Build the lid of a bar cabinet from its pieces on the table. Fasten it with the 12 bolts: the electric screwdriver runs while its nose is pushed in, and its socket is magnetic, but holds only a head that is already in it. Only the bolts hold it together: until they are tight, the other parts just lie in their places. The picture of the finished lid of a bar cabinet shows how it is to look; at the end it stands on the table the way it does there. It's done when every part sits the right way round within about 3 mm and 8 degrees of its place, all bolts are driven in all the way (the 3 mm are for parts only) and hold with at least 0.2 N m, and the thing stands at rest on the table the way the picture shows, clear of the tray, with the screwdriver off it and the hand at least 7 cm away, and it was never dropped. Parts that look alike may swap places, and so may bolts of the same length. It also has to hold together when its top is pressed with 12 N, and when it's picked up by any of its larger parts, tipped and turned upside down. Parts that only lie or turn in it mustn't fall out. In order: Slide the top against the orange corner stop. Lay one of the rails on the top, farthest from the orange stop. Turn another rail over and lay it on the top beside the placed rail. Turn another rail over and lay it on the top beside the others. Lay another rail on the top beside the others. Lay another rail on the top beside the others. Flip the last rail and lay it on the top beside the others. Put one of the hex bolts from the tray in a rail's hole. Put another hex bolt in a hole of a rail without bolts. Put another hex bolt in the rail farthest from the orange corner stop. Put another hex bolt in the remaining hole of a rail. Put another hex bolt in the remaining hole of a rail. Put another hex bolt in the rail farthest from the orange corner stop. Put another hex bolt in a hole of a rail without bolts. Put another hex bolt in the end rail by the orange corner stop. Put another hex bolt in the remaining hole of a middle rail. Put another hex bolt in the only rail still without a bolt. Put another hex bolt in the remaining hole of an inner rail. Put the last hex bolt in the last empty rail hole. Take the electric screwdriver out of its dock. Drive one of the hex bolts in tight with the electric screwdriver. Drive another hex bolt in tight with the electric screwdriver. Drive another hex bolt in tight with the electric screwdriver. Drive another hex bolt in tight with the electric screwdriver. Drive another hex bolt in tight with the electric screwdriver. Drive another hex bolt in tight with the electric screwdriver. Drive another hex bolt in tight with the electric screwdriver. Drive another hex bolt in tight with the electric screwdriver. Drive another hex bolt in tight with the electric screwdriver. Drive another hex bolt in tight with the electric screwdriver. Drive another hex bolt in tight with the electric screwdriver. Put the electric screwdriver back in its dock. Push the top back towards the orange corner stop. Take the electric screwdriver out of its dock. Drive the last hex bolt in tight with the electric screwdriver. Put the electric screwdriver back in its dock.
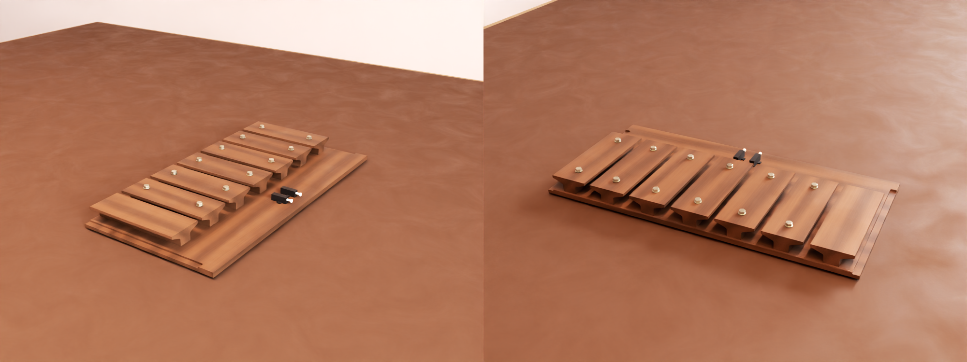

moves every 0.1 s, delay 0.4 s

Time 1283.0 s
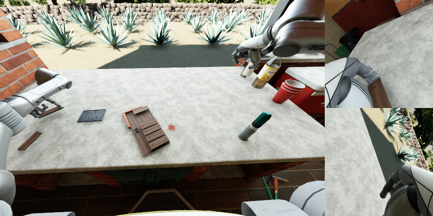C546 R594556376538591519455500589030t514519622i516583624m507547580r489544571e639505272 L320626367499600499573502569100t509508634i526391636m507392635r489453560e369566299

L514477494504508493500t495487502i500506502m500506500
L521477491506510490500t495487502
L525476490506512489500t495487502
L527475490506513488500t495487502
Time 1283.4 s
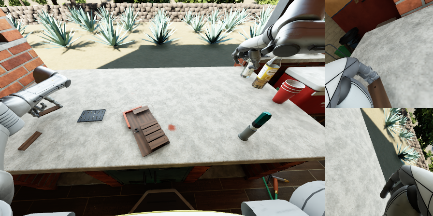C546 R594556376538591519455500589030t514519622i516583624m507547580r489544571e639505272 L321622366500600500574500568100t509508634i526391636m508392636r489453560e367565298

L528475491506514487500t495487502
L527475492506514487500t495487502
L527475492506513488500t495487502e489484479
Re499499502 L527476492506513488500t495487502
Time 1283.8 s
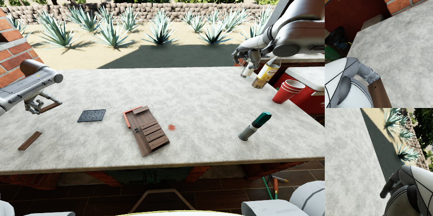C546 R594556376538591519455500589030t514519622i516583624m507547580r489544571e639505272 L329613364512599507582487556100t509508634i526391636m508392636r489453560e358559285

L527476493506514487500t495487502e493487482
Re500495502 L527477493507514487500t495487502
L527480492507513487500t495487502e494493484
L526477493507513488500t495487502
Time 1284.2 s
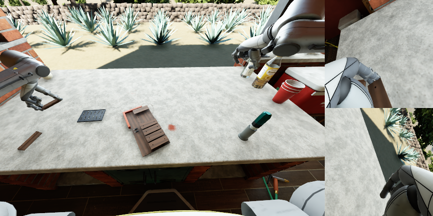C546 R594555376538591520454500589030t514519622i516583624m507547580r489544571e638505272 L342601361530595512587468536100t509508634i526391636m508392636r489453560e351551274

L527480492506514488500t495487502
L528480492506514487500t495487502i499507502
L528480493506514487500t495487502
L527480493507514488500t495487502
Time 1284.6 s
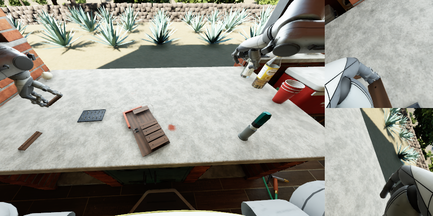C546 R594556376538591519455500589030t514519622i516583624m507547580r489544571e639505272 L355593359548587513585450514100t509508634i526391636m508392636r489453560e348547265

L527481493507513488500t496487502
L527481493506513488500t496486502
L526481493506514488500t496486502
L527481493507514488500t496487502
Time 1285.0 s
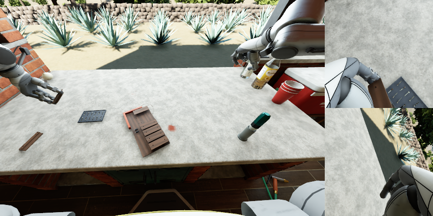C546 R594557376538591519455500589030t514519622i516583624m507547580r489544571e639506272 L368585356565576509576436492100t509508634i526391636m508392636r489453560e346544259

L527483493507514488500t496487502
L527484493507513488500t496487502
L527484493506513487500t496487502
L527483494506514487500t496487502
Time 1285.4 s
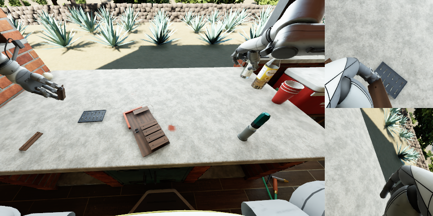C546 R594557376538591519455500589030t514519622i516583624m507547580r489544571e639506272 L380577353577563501561426471100t509508634i526391636m508392636r489453560e346542255

L527483495507514488500t496487502
L527484495507514488500t496487502e502510509
Re499503501 L527484495506513488500t496487502
L526485495506512489500t496487502e502514512
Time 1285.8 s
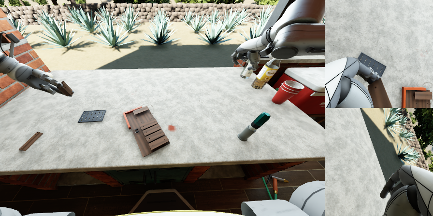C546 R594557376538591519455500589030t514519622i516583624m507547580r489544571e639506272 L392569350586549490540421454100t509508633i526391636m508392636r489453560e345543254

L521488496505509492500t496487502
L514493496503506494500t496487502
L507495497t496487502
L503498498500501498500t496487502
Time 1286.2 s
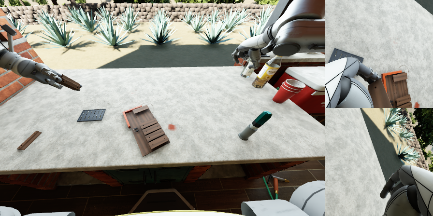C546 R594555376538591519455500589030t514519622i516583624m507547580r489544571e638505272 L404560347590536476515421440100t509508633i526391636m508392636r489453560e346544257

Lt496487502
Lt496487502
Lt496487502
L500499499t496487502
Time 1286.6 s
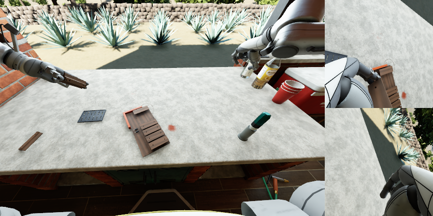C546 R594557376538591519455500589030t514519622i516583624m507547580r489544571e638505272 L410558346590529469503424435100t509508634i526391636m508392636r489453560e346549259

Lt496487502
Lt496487502
Lt496487502
Lt496487502
Lt496487502
Lt496487502
Lt496487502
Lt496487502
Lt496487502
Lt496487502
Lt496487502
Lt496487502
Lt497487502
Lt497487502i499506501
Lt497487502
Lt497486502
Lt497485503
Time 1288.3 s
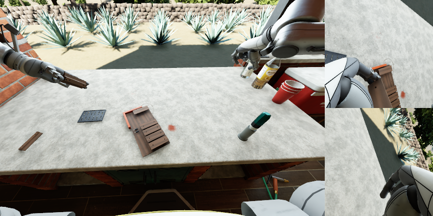C546 R594557376538591519455500589030t514519622i516583624m507547580r489544571e638505272 L411557346591528469501424435100t509508634i526391636m508392636r489453560e346550260

Lt497485503i499504501m500504500
Lt497484503
Lt497484503
Lt497485503
Lt497485503
Lt497485503
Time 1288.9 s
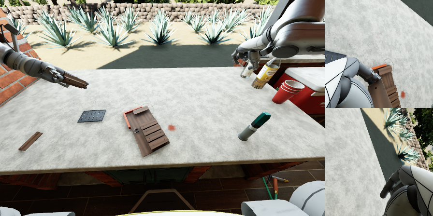C546 R594557376538591519455500589030t514519622i516583624m507547580r489544571e638505272 L411557346591528469501424435101t509510633i526393636m508394636r489453560e346550260

Lt497485503
Lt497485503
Lt497485503
Lt497485503
Lt497485503
Lt497485503
Lt497485503
Lt497485503
Lt497485503
Lt497485503
Lt497485503
Lt497485503
Lt497485503
Lt497485503
Lt498485503
Lt498485503
Lt498485503
Lt498485502
Lt498485502
Lt498485502
Lt497486503
Lt497486503
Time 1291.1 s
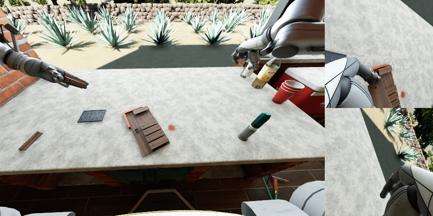C546 R594557376538591519455500589030t514519622i516583624m507547580r489544571e638505272 L411557346591528469501424435101t509509633i526392636m508393636r489453560e346550260

Lt498485503
Lt498485503
Lt498485503
Lt498485502
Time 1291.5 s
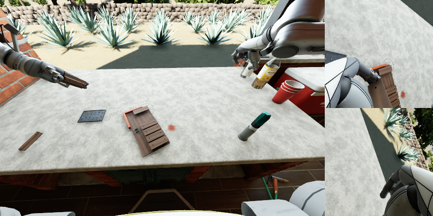C546 R594557376538591519455500589030t514519622i516583624m507547580r489544571e638505272 L411557346591528469501424435100t509509633i526392636m508393636r489453560e346550260

Lt498485502
Lt498486502
Lt497486502
Lt497486502
Lt497486502
Lt497486503
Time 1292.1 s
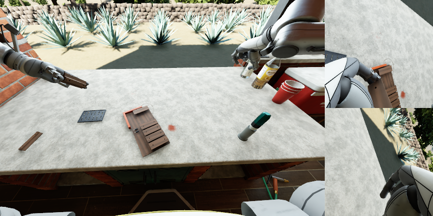C546 R594557376538591519455500589030t514519622i516583624m507547580r489544571e638505272 L411557346591528469501424435100t509508633i526392636m508393636r489453560e346550260

Lt497486503
Lt497485502
Lt498485502
Lt497486502
Lt497486502
Lt497486502
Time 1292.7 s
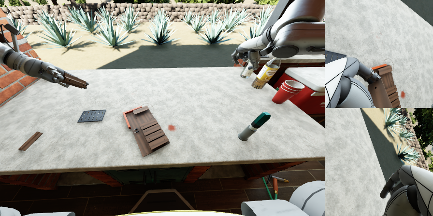C546 R594557376538591519455500589030t514519622i516583624m507547580r489544571e638505272 L411557346591528469501424435100t509509633i526392636m508393636r489453560e346550260

Lt497486502
Lt497486502
Lt497486502
Lt497486502
Lt497486502
Lt497486502
Lt497486502
Lt497486502
Lt497486502
Lt497486502
Lt497486502
Lt497486502m500505500
Lt497486502
Lt497486502
Lt497486503
Lt497486503
Lt497486503
Lt497485503i499504501
Lt497485503
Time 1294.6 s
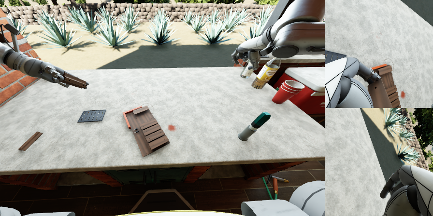C546 R594557376538591519455500589030t514519622i516583624m507547580r489544571e638505272 L411557346591528469501424435100t509508633i526392636m508393636r489453560e346550260

Lt497485503
Lt497485503
Lt497485503
Lt497486503
Lt497486503
Lt497485503
Lt497485503
Lt497485503
Lt497486502
Lt497486502
Lt497486502
Lt497486502
Lt497486502i500505501
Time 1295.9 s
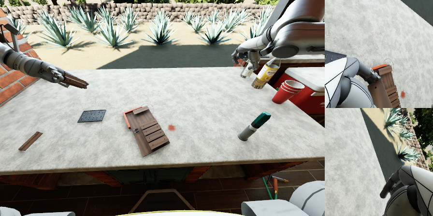C546 R594557376538591519455500589030t514519622i516583624m507547580r489544571e638505272 L411557346591528469501424435100t509508634i526391636m508393635r489453560e346550260

Lt497486502
Lt497486502
Lt497486503i499504501m500505501
Lt497486503
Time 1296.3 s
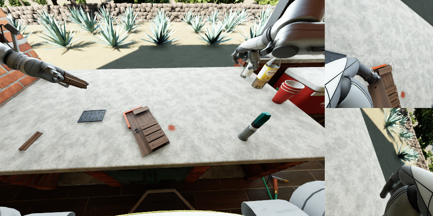C546 R594557376538591519455500589030t514519622i516583624m507547580r489544571e638505272 L411557346591528469501424435100t509508634i526391636m508393635r489453560e346550260

Lt497485503i499503501
Lt497485503
Lt497485503
Lt497487502i500505501m500506500
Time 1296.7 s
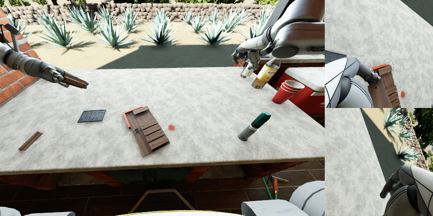C546 R594557376538591519455500589030t514519622i516583624m507547580r489544571e638505272 L411557346591528469501424435100t509509633i526392636m508393636r489453560e346550260

Lt497487502
Lt497488502i500506502m500507500
Lt496488502
Lt496488502
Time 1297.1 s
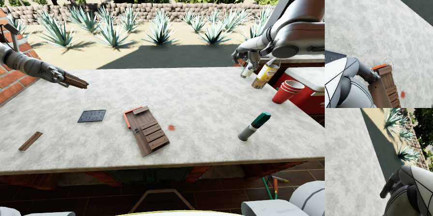C546 R594557376538591519455500589030t514519622i516583624m507547580r489544571e638505272 L411557346591528469501424435100t509507634i526390636m508392636r489453560e346550260

Lt497487502
Lt497487502
Lt497487502
Lt497488502
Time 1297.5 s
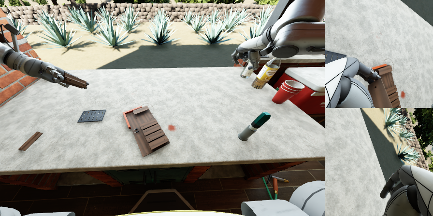C546 R594557376538591519455500589030t514519622i516583624m507547580r489544571e638505272 L411557346591528469501424435100t509507634i526391636m508392636r489453560e346550260

Lt497488502
Lt497488502
Lt497488502
Lt497488502
Lt497488502
Lt497488502
Lt497488502
Lt497488502
Lt497488502
Lt497488502
Lt497488502
Lt497488502
Lt497488502
Lt497488502
Lt497488502
L501500499501501501500t497488502
L504502500502502501500t497488502
L508504501504505502500t497488502
L514507502508508503500t497488502
L519510502511510504500t497488502
L521512502511512505500t497488502
L521513502512512505500t497488502
